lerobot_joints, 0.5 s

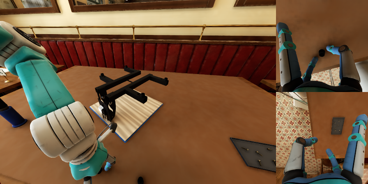R joints 123 79 -125 129 -72 61 -92, 351 -295 1071, 0 1 -100, 87 -49 -1, 36, tips 0 -25 123, 95 0 110, 0 25 123, -93 0 112. L joints 47 47 -102 131 -145 75 55, 186 197 773, 0 0 -100, 64 -77 0, 36, tips 0 25 123, 95 0 110, 0 -25 123, -96 0 108. Torso joints 514. Base. Head 28 34. Camera 154 41 1126, 73 39 -56, 47 -88 0
{"right_j1.pos": 123.1, "right_j2.pos": 78.8, "right_j3.pos": -124.7, "right_j4.pos": 128.7, "right_j5.pos": -72.0, "right_j6.pos": 61.3, "right_j7.pos": -92.3, "right_grip.pos": 29, "right_thumb_x.pos": 0.0, "right_thumb_y.pos": -24.6, "right_thumb_z.pos": 123.1, "right_index_x.pos": 94.9, "right_index_y.pos": 0.0, "right_index_z.pos": 109.8, "right_middle_x.pos": 0.0, "right_middle_y.pos": 24.9, "right_middle_z.pos": 123.3, "right_ring_x.pos": -92.8, "right_ring_y.pos": 0.0, "right_ring_z.pos": 111.6, "left_j1.pos": 46.9, "left_j2.pos": 47.0, "left_j3.pos": -101.7, "left_j4.pos": 130.9, "left_j5.pos": -144.7, "left_j6.pos": 74.7, "left_j7.pos": 55.1, "left_grip.pos": 29, "left_thumb_x.pos": 0.0, "left_thumb_y.pos": 24.9, "left_thumb_z.pos": 122.7, "left_index_x.pos": 94.7, "left_index_y.pos": 0.0, "left_index_z.pos": 110.0, "left_middle_x.pos": 0.0, "left_middle_y.pos": -24.7, "left_middle_z.pos": 123.2, "left_ring_x.pos": -96.3, "left_ring_y.pos": 0.0, "left_ring_z.pos": 108.4, "t1.pos": 514.0, "forward.pos": 0.0, "left.pos": 0.0, "turn_left.pos": 0.0, "pan.pos": 27.9, "tilt.pos": 34.0}

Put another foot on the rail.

{"right_j1.pos": 123.1, "right_j2.pos": 78.8, "right_j3.pos": -124.7, "right_j4.pos": 128.7, "right_j5.pos": -72.0, "right_j6.pos": 61.3, "right_j7.pos": -92.3, "right_grip.pos": 28, "right_thumb_x.pos": 0.0, "right_thumb_y.pos": -24.4, "right_thumb_z.pos": 123.0, "right_index_x.pos": 95.8, "right_index_y.pos": 0.0, "right_index_z.pos": 109.1, "right_middle_x.pos": 0.0, "right_middle_y.pos": 25.0, "right_middle_z.pos": 123.3, "right_ring_x.pos": -96.1, "right_ring_y.pos": 0.0, "right_ring_z.pos": 108.3, "left_j1.pos": 46.9, "left_j2.pos": 47.1, "left_j3.pos": -101.7, "left_j4.pos": 130.9, "left_j5.pos": -144.8, "left_j6.pos": 74.7, "left_j7.pos": 55.1, "left_grip.pos": 17, "left_thumb_x.pos": 0.0, "left_thumb_y.pos": 17.7, "left_thumb_z.pos": 123.7, "left_index_x.pos": 96.8, "left_index_y.pos": 0.0, "left_index_z.pos": 107.9, "left_middle_x.pos": 0.0, "left_middle_y.pos": -16.3, "left_middle_z.pos": 123.3, "left_ring_x.pos": -96.7, "left_ring_y.pos": 0.0, "left_ring_z.pos": 108.4, "t1.pos": 514.0, "forward.pos": 0.0, "left.pos": 0.0, "turn_left.pos": 0.0, "pan.pos": 27.8, "tilt.pos": 34.0}
